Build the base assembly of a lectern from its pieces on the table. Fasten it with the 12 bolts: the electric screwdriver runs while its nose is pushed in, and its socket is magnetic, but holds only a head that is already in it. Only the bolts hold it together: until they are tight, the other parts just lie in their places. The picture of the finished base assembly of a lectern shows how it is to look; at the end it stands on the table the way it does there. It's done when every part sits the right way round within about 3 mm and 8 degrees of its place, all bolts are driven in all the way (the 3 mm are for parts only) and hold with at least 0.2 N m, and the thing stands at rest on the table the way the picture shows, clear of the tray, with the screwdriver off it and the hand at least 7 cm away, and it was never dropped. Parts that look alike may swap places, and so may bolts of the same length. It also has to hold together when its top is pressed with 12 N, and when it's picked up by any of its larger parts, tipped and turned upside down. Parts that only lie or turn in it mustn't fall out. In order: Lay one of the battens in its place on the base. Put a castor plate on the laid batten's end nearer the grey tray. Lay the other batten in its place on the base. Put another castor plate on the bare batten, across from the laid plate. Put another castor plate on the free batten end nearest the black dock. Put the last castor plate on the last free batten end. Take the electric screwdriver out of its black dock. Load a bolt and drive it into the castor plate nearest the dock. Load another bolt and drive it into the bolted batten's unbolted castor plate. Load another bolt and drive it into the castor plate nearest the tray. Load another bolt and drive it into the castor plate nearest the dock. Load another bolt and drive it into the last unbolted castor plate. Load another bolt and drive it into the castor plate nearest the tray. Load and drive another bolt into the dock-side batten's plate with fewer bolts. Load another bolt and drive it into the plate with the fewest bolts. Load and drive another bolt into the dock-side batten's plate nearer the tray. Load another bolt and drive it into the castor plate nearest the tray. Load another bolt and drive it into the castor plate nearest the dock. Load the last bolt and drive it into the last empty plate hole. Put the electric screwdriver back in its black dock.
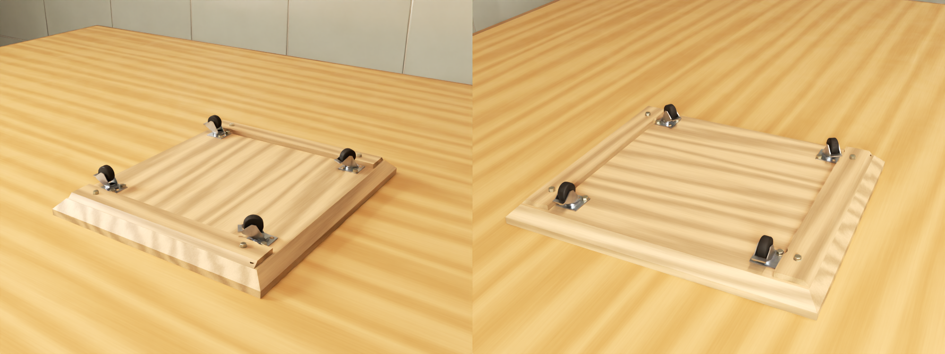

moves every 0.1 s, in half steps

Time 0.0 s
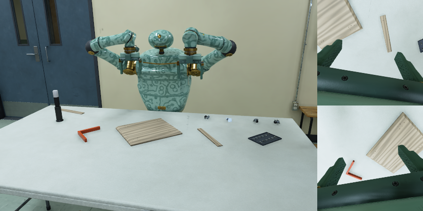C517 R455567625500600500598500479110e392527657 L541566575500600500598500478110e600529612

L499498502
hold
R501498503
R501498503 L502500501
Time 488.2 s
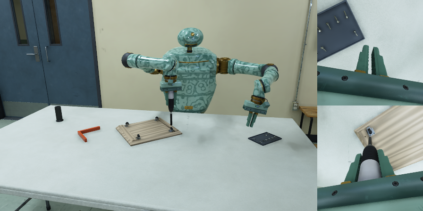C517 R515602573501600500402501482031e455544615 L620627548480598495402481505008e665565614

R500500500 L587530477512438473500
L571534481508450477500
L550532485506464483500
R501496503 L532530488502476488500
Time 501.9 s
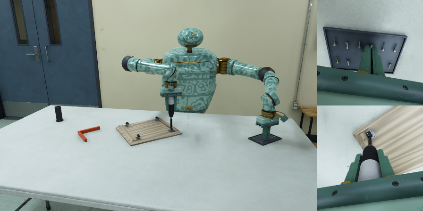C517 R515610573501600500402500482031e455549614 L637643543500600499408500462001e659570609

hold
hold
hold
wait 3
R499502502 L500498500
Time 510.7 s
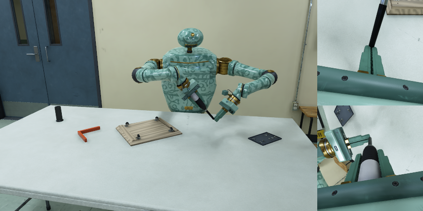C517 R554597560563576512425565486031e470565606 L574622563432572488482500598001e666575616

R501498503 L496494500499500502511
R500496504
hold
R497494501
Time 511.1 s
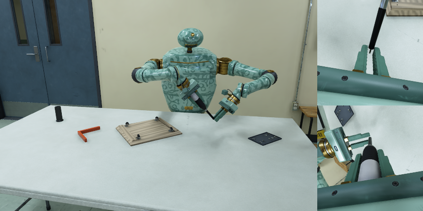C517 R554597560564576511425565486031e470565606 L574622563431572487482500598012e666575616

hold
hold
L499500502
hold
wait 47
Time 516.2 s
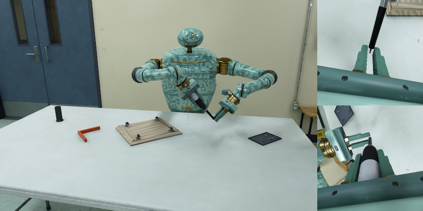C517 R553597560564576512425565486031e470565606 L574622563431571487482500598012e666575616

R497494501 L504494501
R495490502 L508490503
R486486503 L518486504501498498500
R473482505499500502500 L529482502505494498500
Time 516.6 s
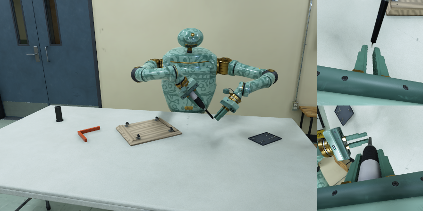C517 R551595560564576512425565486031e469564606 L576620563432572487481500598012e667575617

R453478510498500506500 L545484500513484494500
R435476519498500510500 L559488496521474489500
R419478528497500514500 L572498495527462484500
R406482536496500518500 L582510492535450481497
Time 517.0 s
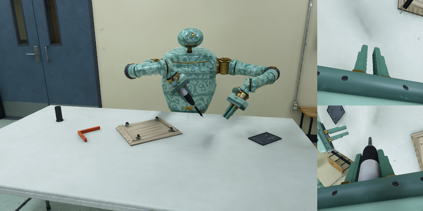C517 R536591564557582509420558485031e459560610 L590619562441580486459486590011e672571621

R396490538497500520500 L588518492538442478506
R391496541496500522500 L595520490541434475500
R390502543496500522500 L595522492539430474500
R390502543496500522500 L593520492535428475500
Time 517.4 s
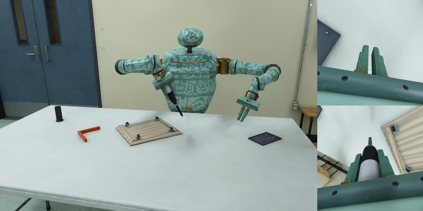C517 R516591571545589506413546483031e444555620 L607623561459590487424474559008e674567624

R390502543496500522500 L588520492531424475500
R390500543496500522500 L586522493528424476500
R390500543498500523500 L586522493526424476500e497488497
R393500541498500523500 L582522496522424476500
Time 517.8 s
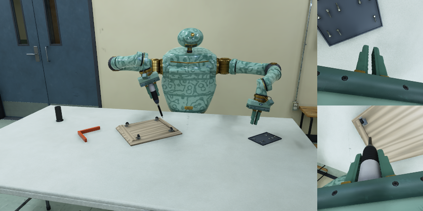C517 R490591580529596503406529482031e431551633 L628628559484598492402483496008e675566625

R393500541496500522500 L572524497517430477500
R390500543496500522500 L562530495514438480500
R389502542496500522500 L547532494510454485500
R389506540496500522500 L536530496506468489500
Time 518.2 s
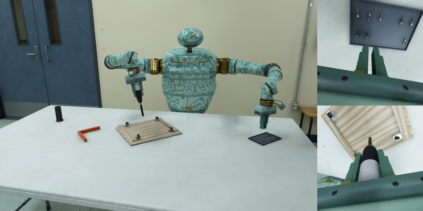C517 R467592588513599499403513482031e422550647 L640634558498600498410497456008e673566623

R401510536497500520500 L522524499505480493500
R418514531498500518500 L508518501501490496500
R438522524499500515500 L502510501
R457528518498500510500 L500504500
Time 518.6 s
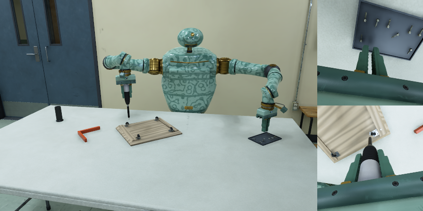C517 R451597594502600497402501481031e417553658 L642638558500600499414500450008e672568622

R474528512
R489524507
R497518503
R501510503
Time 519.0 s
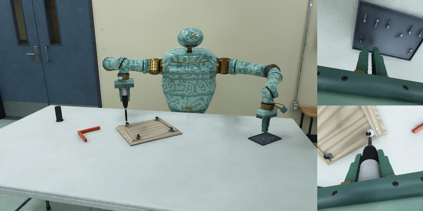C517 R448602595501600496402500481031e416555661 L642638558500600499413500450008e672568622

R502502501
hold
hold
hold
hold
